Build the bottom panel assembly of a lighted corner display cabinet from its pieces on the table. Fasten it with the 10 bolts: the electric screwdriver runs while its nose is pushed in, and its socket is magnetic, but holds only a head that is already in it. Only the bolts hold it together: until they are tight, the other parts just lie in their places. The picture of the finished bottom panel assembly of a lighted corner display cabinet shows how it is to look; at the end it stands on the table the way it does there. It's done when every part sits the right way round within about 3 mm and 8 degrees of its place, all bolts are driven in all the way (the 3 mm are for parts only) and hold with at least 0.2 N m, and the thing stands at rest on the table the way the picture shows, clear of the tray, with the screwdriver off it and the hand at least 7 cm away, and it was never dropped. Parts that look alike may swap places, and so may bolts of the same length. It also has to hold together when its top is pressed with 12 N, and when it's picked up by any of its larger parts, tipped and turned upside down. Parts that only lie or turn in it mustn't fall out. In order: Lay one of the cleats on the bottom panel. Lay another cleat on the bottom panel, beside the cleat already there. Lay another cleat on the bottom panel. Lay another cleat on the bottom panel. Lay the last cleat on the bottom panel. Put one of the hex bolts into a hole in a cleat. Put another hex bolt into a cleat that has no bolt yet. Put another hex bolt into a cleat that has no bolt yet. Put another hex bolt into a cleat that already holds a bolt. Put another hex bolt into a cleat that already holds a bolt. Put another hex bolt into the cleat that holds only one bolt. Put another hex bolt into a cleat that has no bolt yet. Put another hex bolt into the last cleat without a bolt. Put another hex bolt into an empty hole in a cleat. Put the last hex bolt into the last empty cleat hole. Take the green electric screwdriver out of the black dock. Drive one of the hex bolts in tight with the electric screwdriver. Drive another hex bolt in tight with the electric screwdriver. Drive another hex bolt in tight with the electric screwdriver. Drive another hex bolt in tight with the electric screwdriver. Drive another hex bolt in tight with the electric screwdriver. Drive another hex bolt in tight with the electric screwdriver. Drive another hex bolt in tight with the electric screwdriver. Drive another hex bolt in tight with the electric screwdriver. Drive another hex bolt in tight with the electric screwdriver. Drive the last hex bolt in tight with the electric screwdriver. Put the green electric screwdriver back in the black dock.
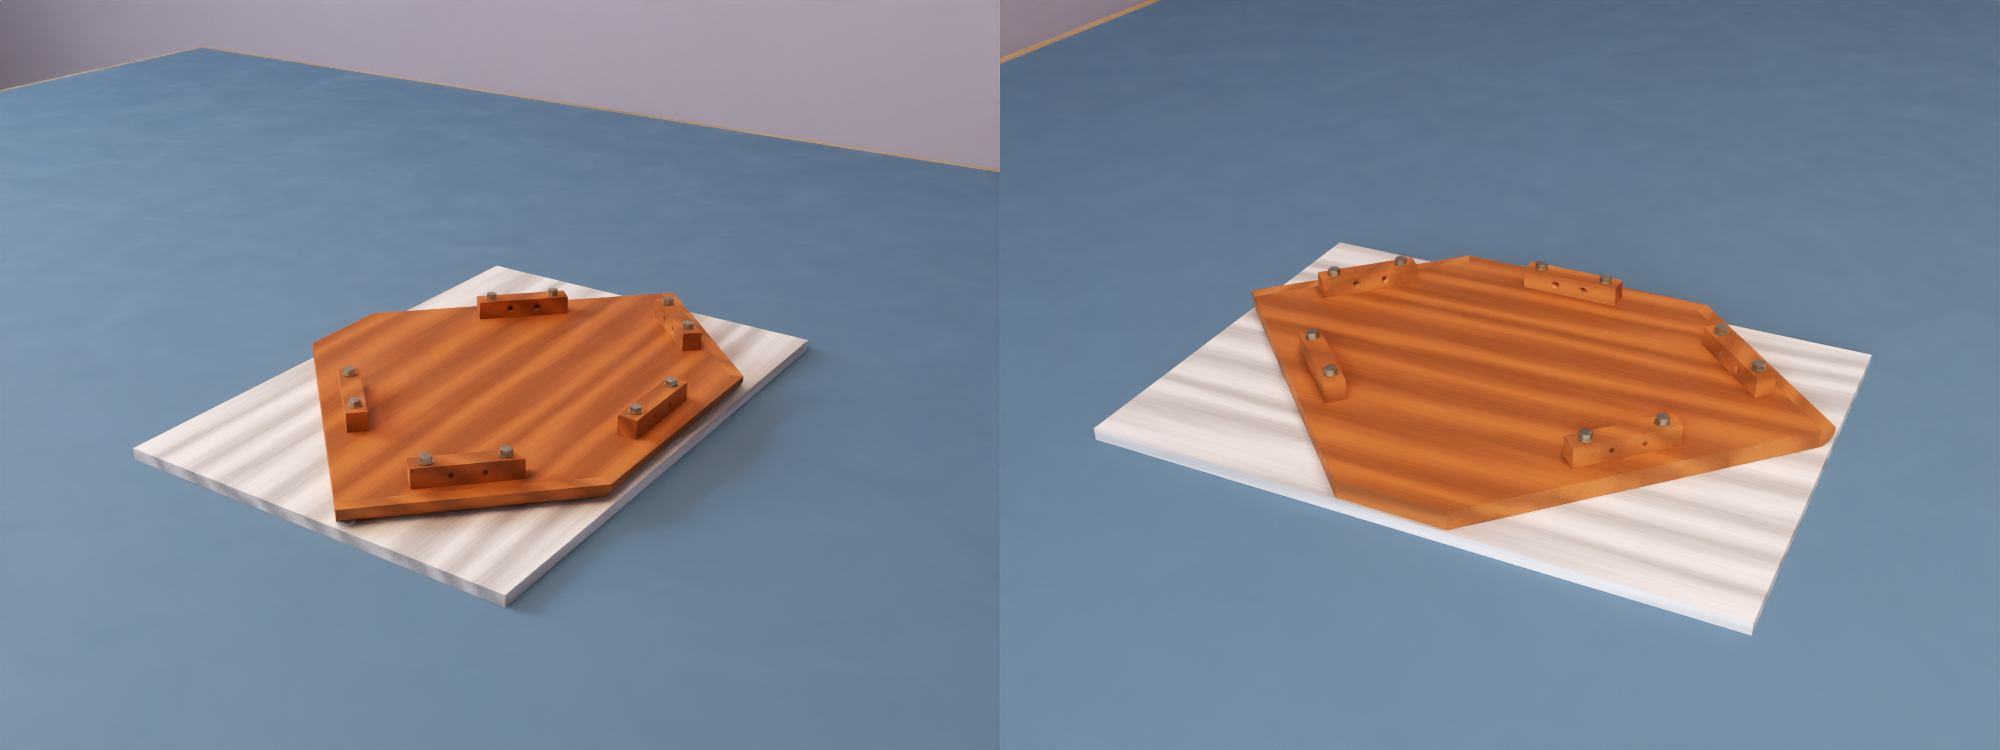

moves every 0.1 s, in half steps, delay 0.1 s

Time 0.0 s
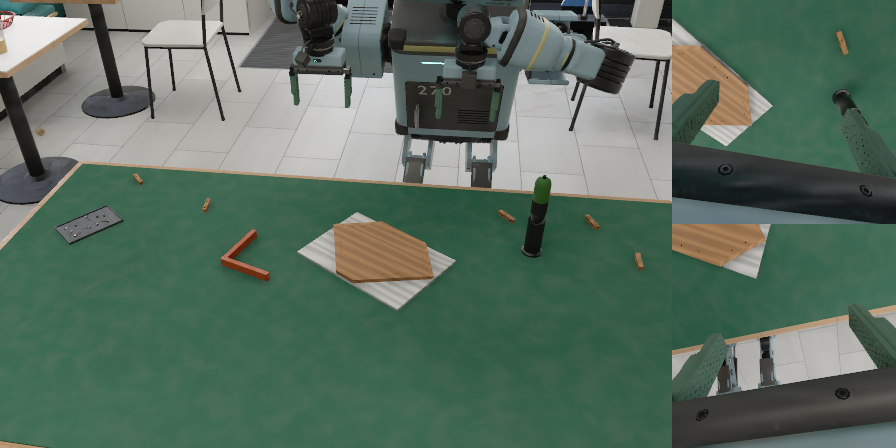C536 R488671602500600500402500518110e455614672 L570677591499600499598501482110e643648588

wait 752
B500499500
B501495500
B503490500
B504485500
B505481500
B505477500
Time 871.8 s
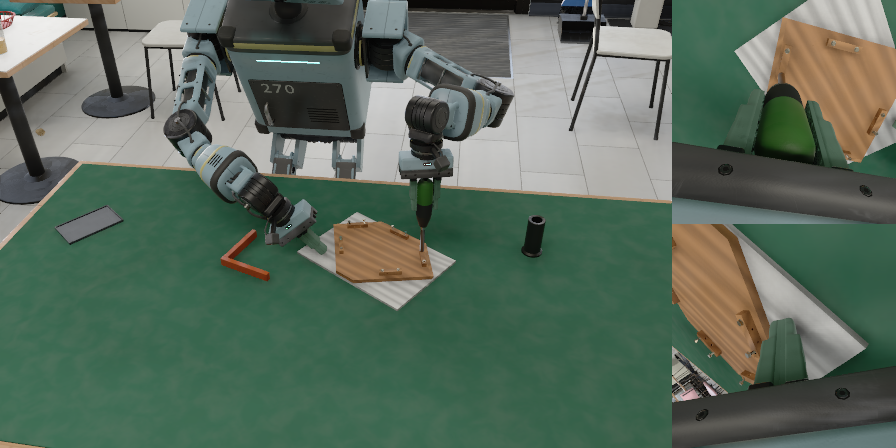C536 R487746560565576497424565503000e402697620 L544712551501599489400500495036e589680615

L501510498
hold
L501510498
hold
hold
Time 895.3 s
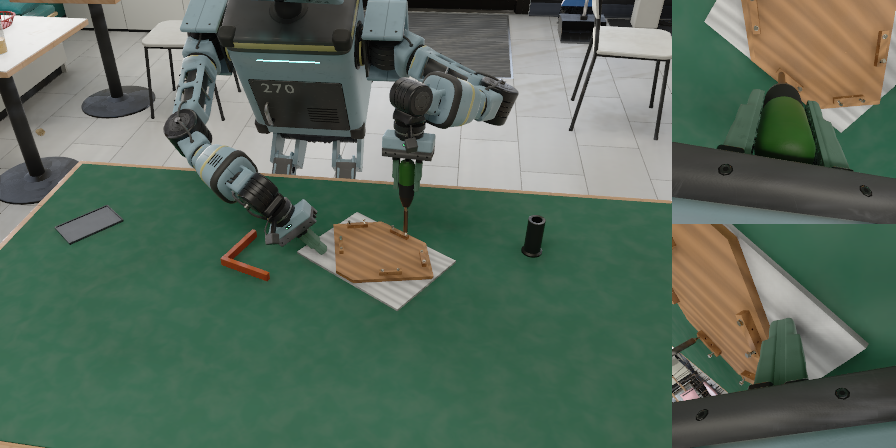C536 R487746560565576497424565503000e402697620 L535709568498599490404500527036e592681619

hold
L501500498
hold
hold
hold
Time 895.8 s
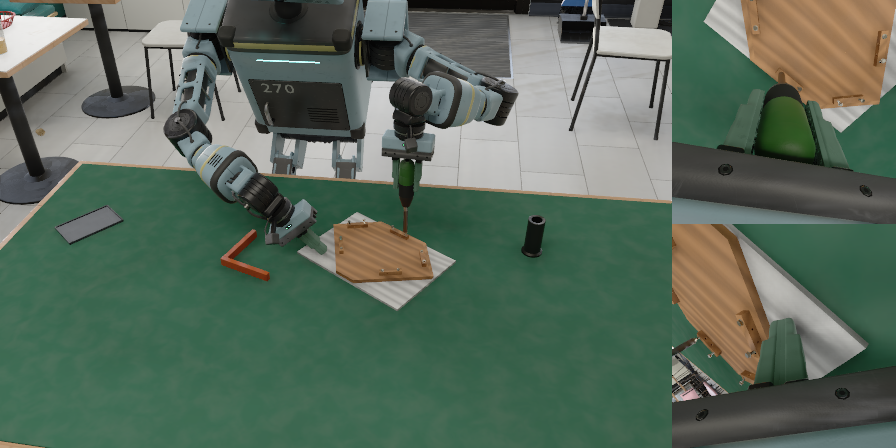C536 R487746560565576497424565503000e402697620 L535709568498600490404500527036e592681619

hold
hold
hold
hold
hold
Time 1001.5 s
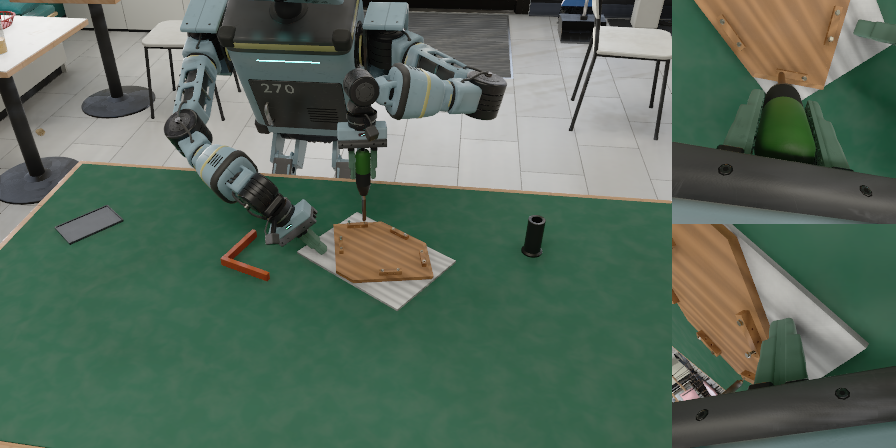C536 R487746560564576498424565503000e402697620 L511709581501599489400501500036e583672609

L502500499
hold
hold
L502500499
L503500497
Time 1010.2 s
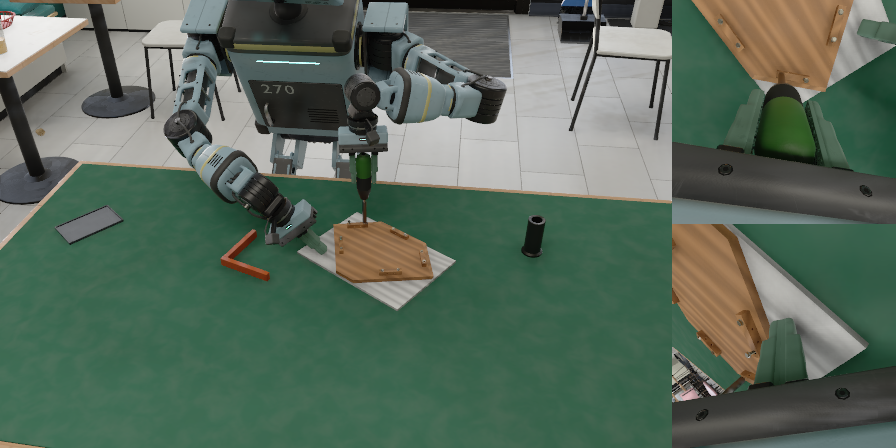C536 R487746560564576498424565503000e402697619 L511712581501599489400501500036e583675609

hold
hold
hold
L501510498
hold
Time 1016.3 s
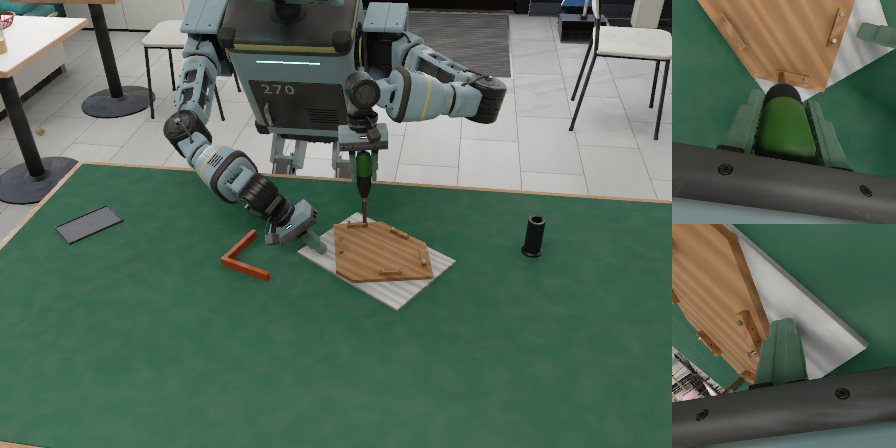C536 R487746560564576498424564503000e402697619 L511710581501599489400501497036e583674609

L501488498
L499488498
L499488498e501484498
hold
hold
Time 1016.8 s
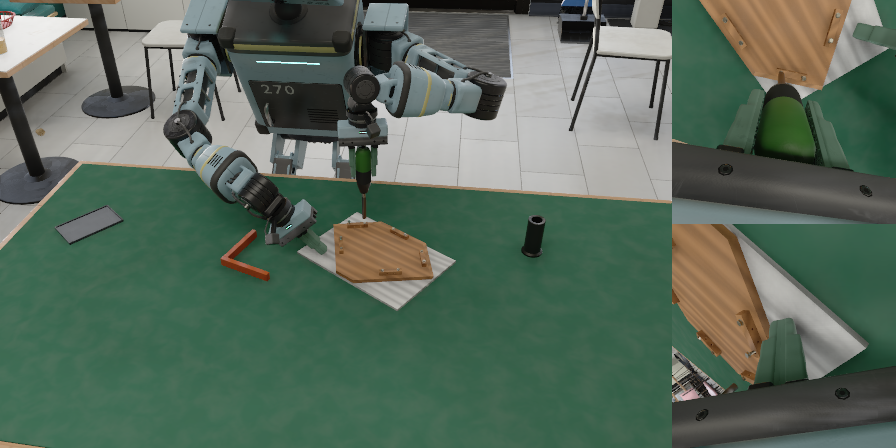C536 R487746560564576498424564503000e402697619 L511707581501599489400501497036e583672608

L500498500
hold
hold
hold
hold
hold
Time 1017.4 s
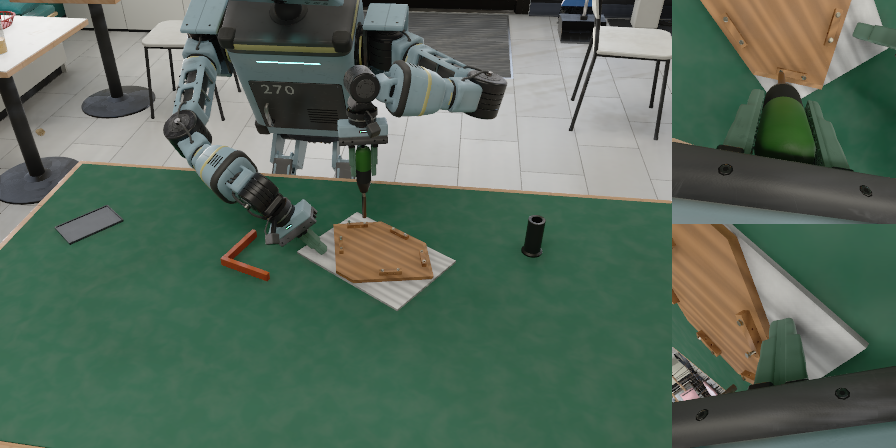C536 R487746560564576498424564503000e402697619 L511707581501599489400500497036e583671608

hold
hold
hold
hold
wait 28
L496498499500502500500
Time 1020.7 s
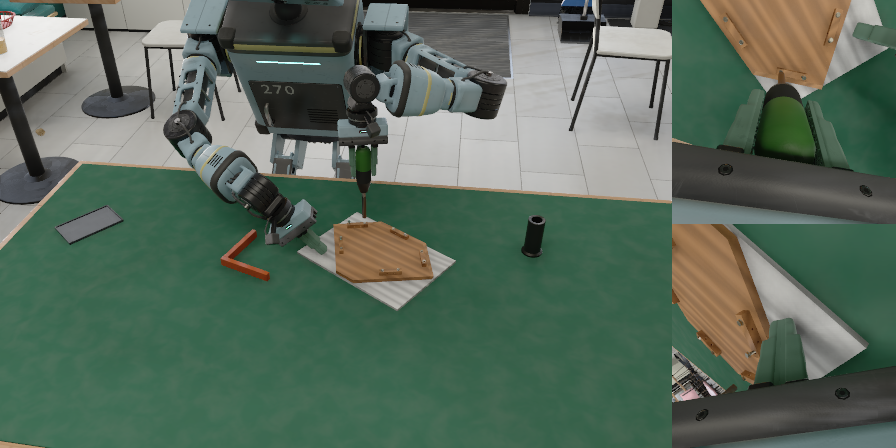C536 R487746560564576498424564503000e402697619 L511707581501599489400500497036e583671608

L484496497500506500500
L470496497500510500500
L457500495500512500500e465494477
L459504496500512500500e469488478
L476506497500508500500e483486488
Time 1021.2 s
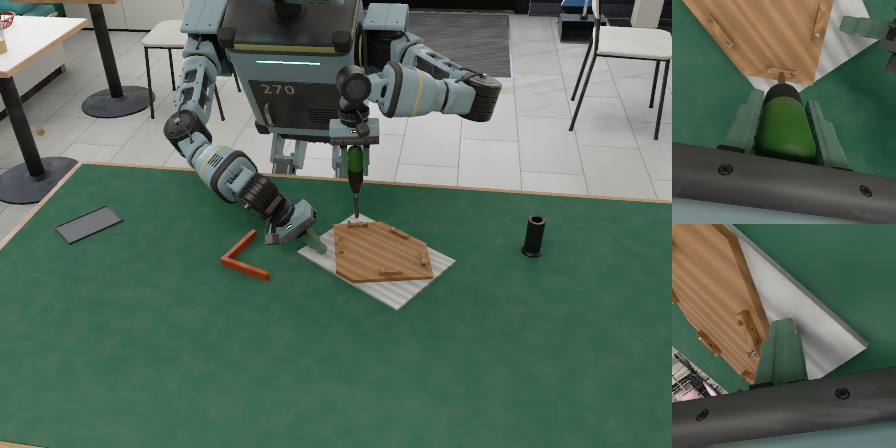C536 R487746560564576498424564503000e402697619 L507707581500599489400501502036e578671605

L492506498
hold
hold
hold
hold
hold
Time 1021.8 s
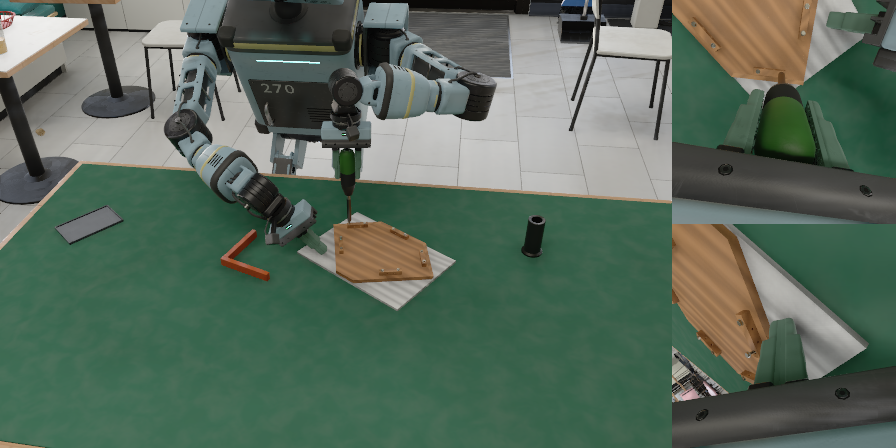C536 R487746560564576498424565503000e402697620 L502708580500599489400501507036e576670603

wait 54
L500500500
hold
L500502500
L500504500
hold
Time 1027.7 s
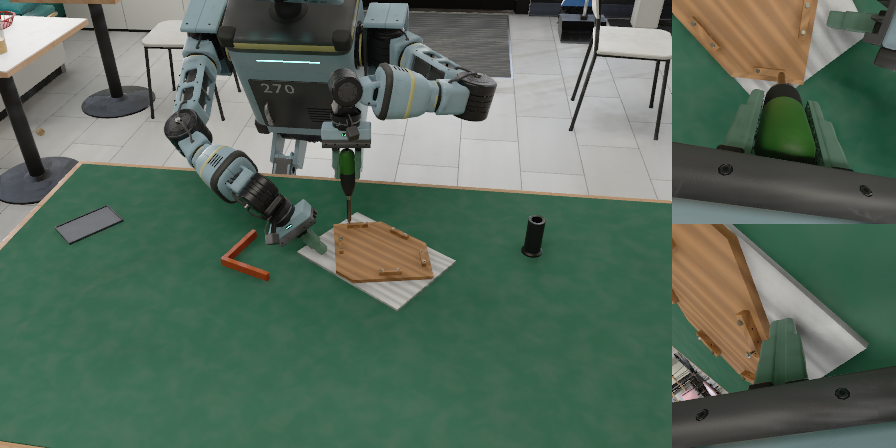C536 R487746560564576498424565503000e402697620 L502709581500599489400501507036e576670603

L501502498
hold
hold
hold
hold
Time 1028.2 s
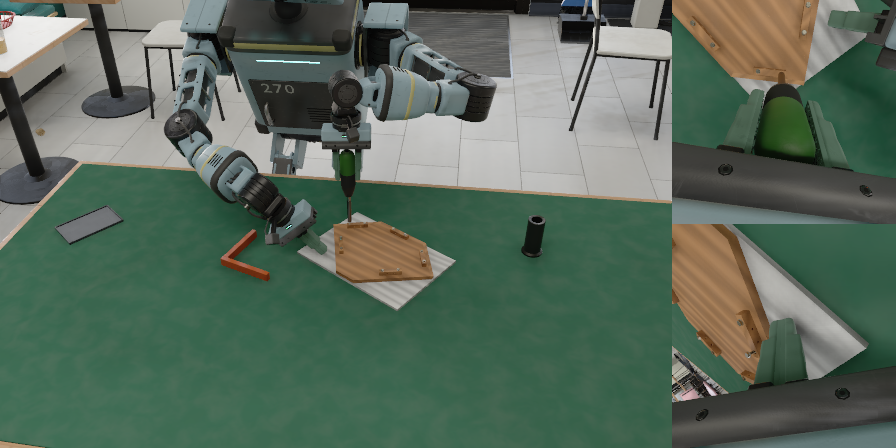C536 R487746560564576498424565503000e402697620 L502709581500599489400501507036e576670603

hold
hold
hold
hold
hold
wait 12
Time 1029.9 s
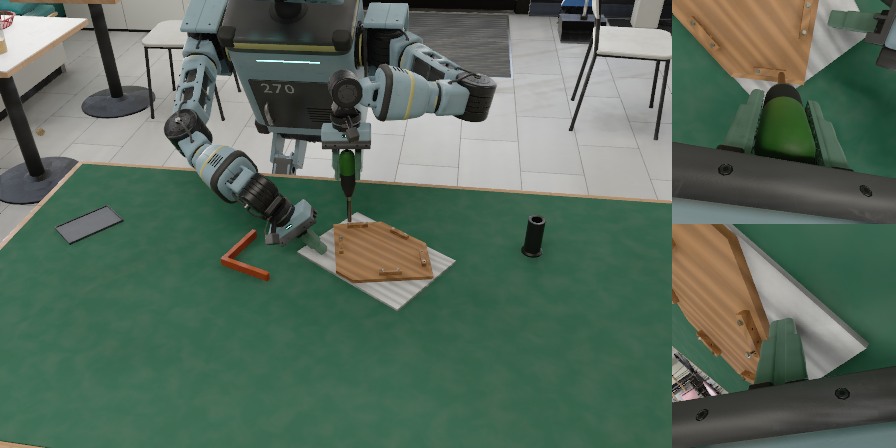C536 R487746560564576498424565503000e402697620 L502709581500599489400501507036e576670603

hold
hold
hold
hold
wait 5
L499500498
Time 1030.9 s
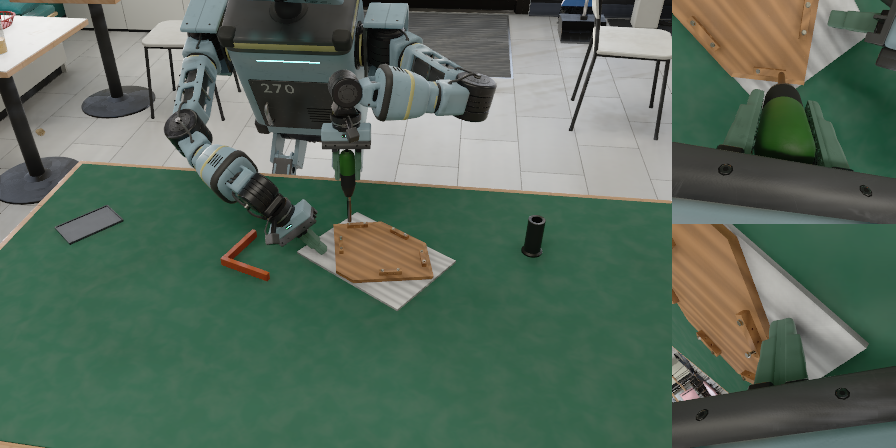C536 R487746560564576498424565503000e402697620 L502709581500599489400501507036e576670603

L499502498
hold
L502500501
hold
L504500499
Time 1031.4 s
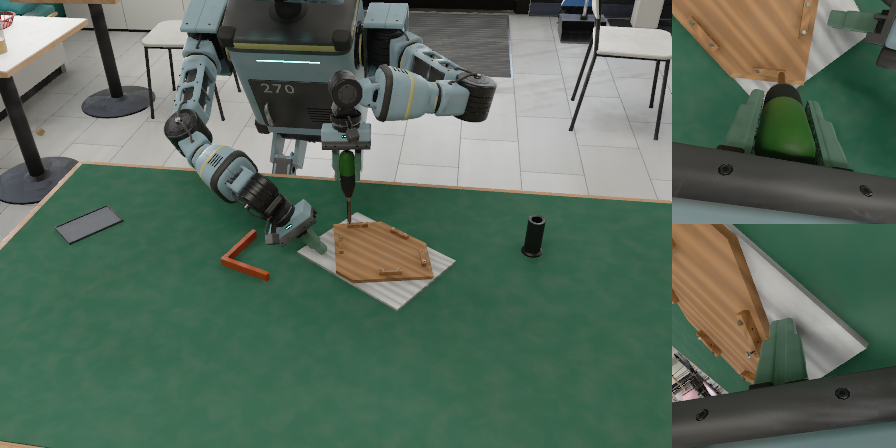C536 R487746560564576498424565503000e402697620 L502710581500599489400501507036e576670603

L504500499
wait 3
L501500498
hold
L501500496
hold
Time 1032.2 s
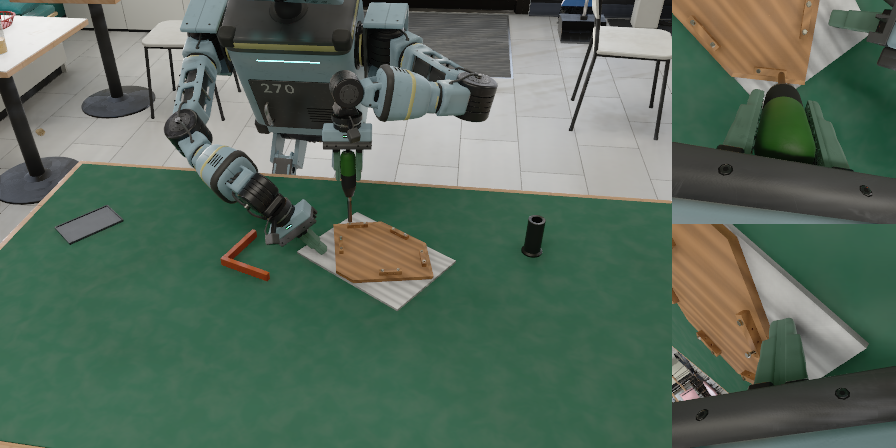C536 R487746560564576498424565503000e402697620 L502710581500599490400500507036e576670604

L501500498
L500500500
hold
hold
hold
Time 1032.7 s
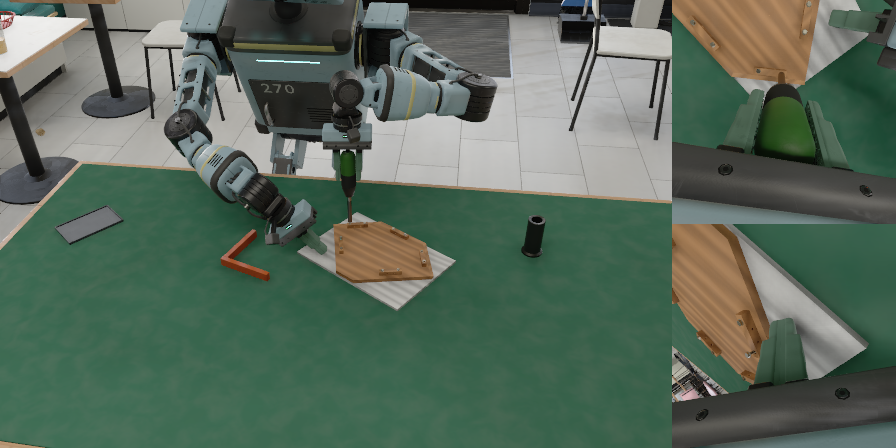C536 R487746560564576498424565503000e402697620 L502710581500599490400501507036e576670604

hold
hold
Le486556498
hold
hold
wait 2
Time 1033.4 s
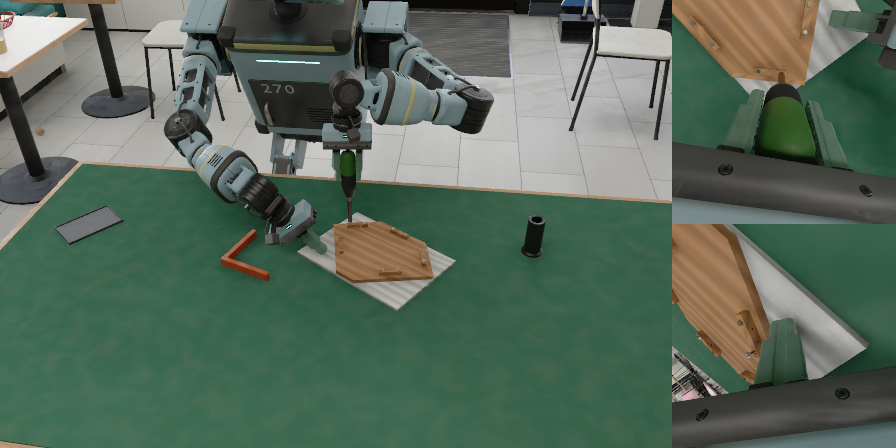C536 R487746560564576498424565503000e402697619 L502710581500599489400501507036e574678604

hold
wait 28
L502500499
L504500499
hold
L502502501
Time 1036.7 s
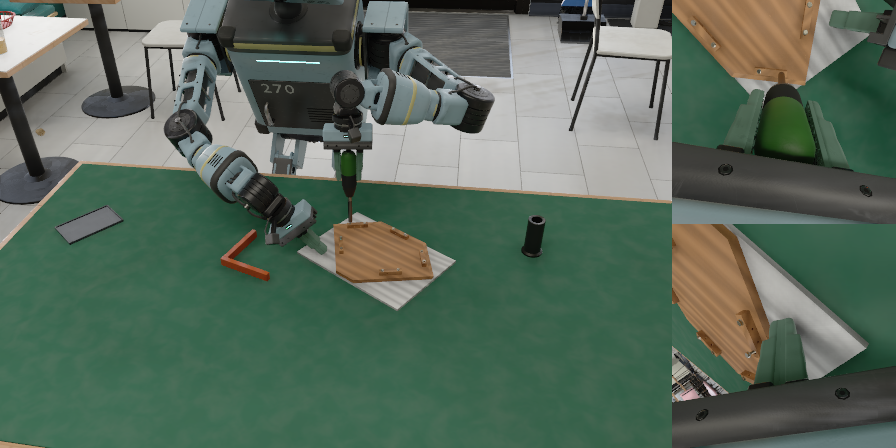C536 R487746560564576498424565503000e402697620 L503710581500599489400500507036e575678604

L498500501
hold
L499500498
L499500496
hold
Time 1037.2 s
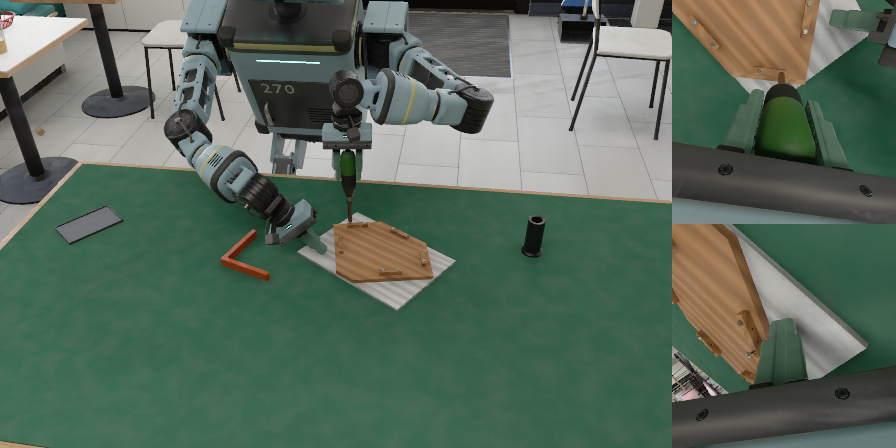C536 R487746560564576498424565503000e402697620 L502710581500599489400501507036e575678604

L503500497
L502500499
hold
hold
hold
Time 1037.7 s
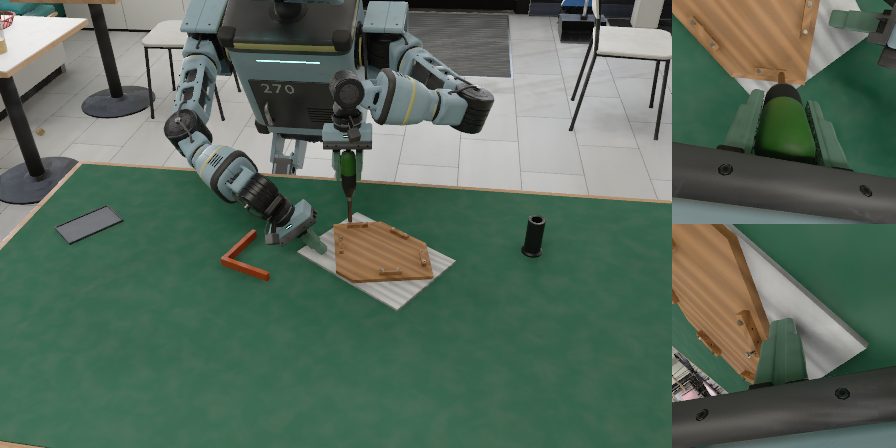C536 R487746560564576498424565503000e402697620 L502710581500599489400500507036e575678604

hold
hold
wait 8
Le484544499
hold
hold
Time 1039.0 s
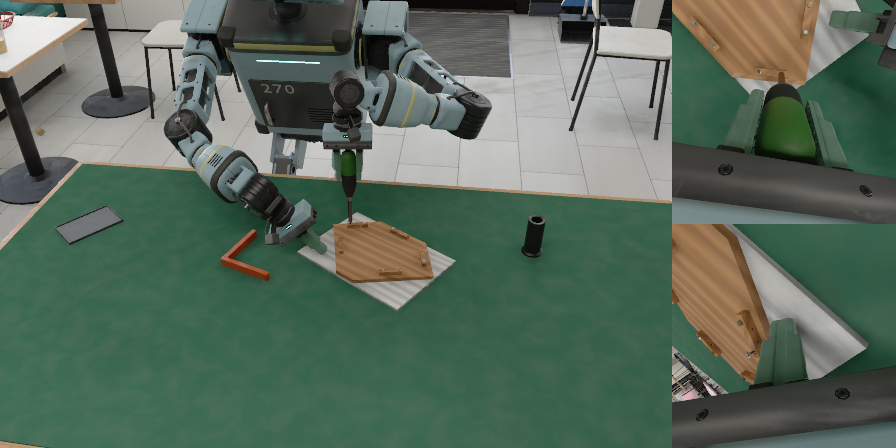C536 R487746560564576498424565503000e402697619 L502710581500599489400500507036e573681604

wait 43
L501500498
L501498498e502492499
hold
Le504484499
R499510502 L500498500
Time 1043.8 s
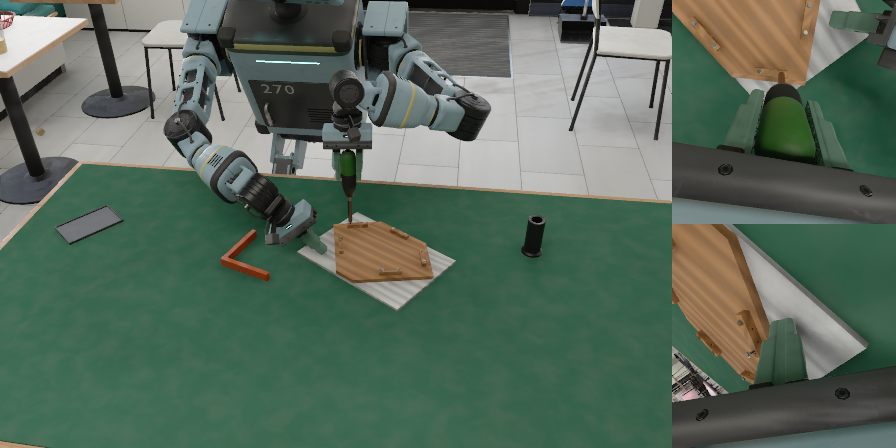C536 R487746560565576498424565503000e402697619 L502709581500599489400501507036e573682603

Le504482499
R499512502 L498502499
Le504484499
L501502498
L502502499
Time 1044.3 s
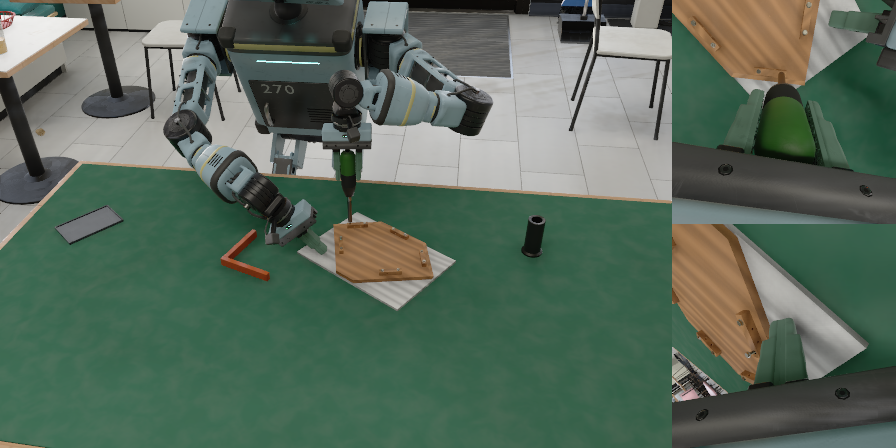C536 R487746560565576497424565503000e402697619 L502710581500599489400501507036e574678603

hold
hold
L501502498
hold
hold
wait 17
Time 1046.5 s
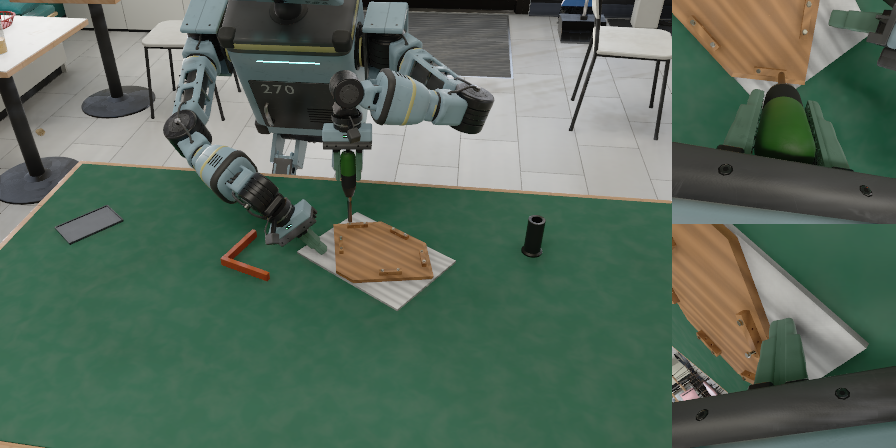C536 R487746560565576497424565503000e402697619 L502710581500599490400500507036e575678604

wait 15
Le502488501
hold
L501506498e504486501
L501508498
L501508498
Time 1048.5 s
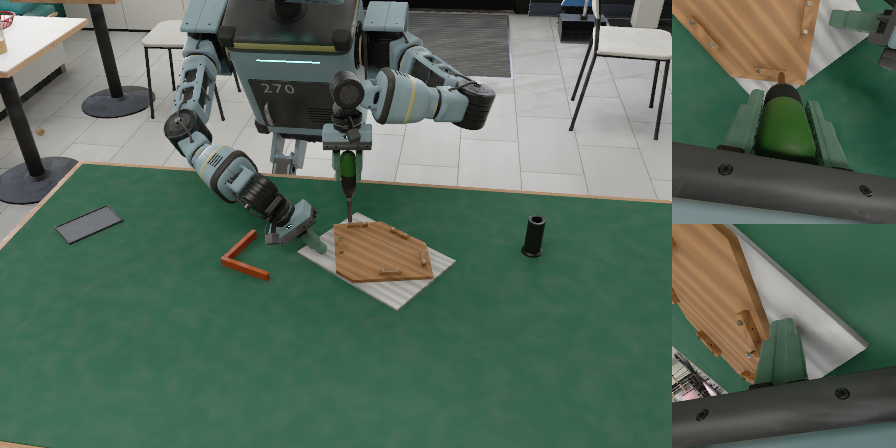C536 R487746560565576497424565503000e402697620 L502710581500599490400500507036e575675604

L501510498
L502510501
L502510501
hold
hold
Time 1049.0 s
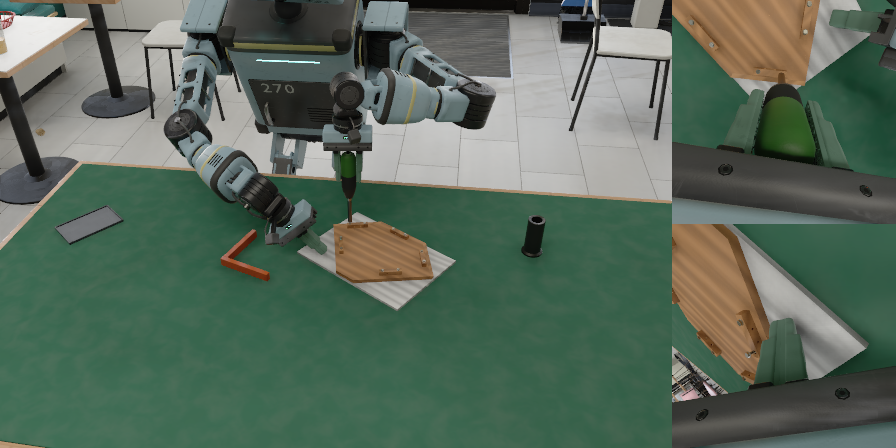C536 R487746560565576497424565503000e402697620 L502711581499599489400500507036e576675604

L501510498
hold
hold
hold
L501510498
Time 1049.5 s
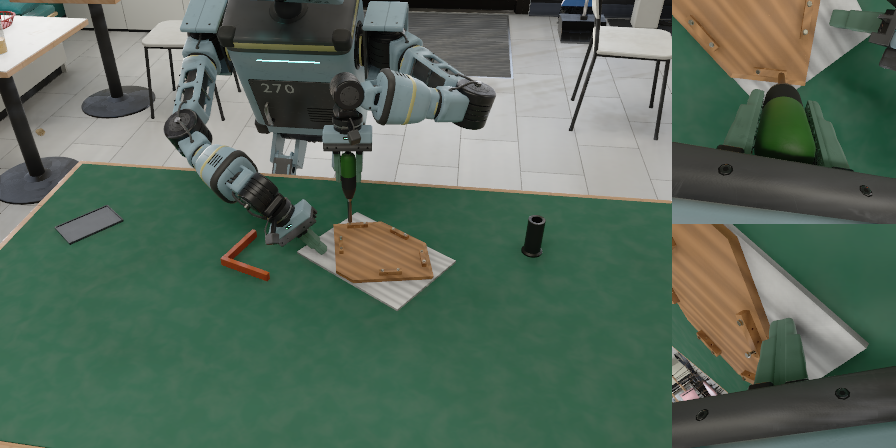C536 R487746560565576497424565503000e402697620 L502711581500599489400500507036e576675604

hold
hold
hold
hold
hold
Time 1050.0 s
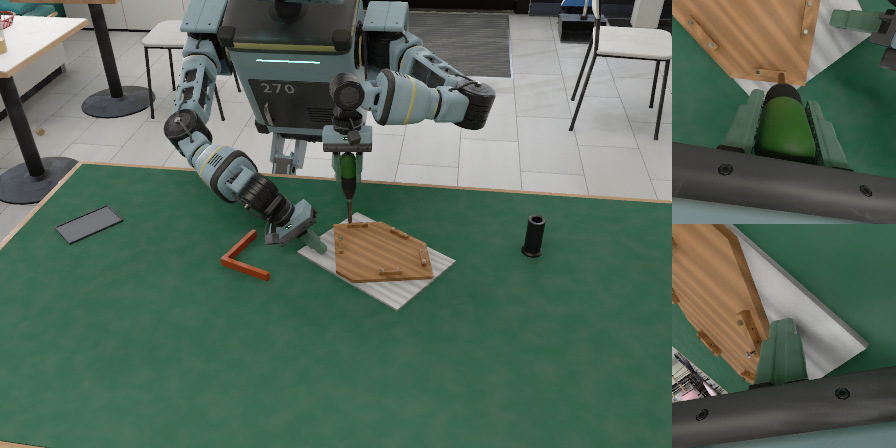C536 R487746560565576497424565503000e402697620 L502711581500599489400500507036e576675604

hold
L501510498
hold
hold
hold
